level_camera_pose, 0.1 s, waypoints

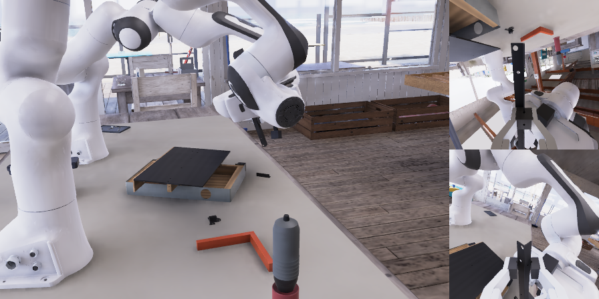R 44 178 1091, -30 -6 95, 90 -36 26, 16. L 86 281 1126, -42 29 -86, 85 -21 -49, 0. Camera 486, -1 31 95, 100 4 0
R511544523470494595590464526016 L521570531458529414585479451000

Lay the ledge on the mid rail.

R511544523470495595590465526031 L521570532458529414585479452000
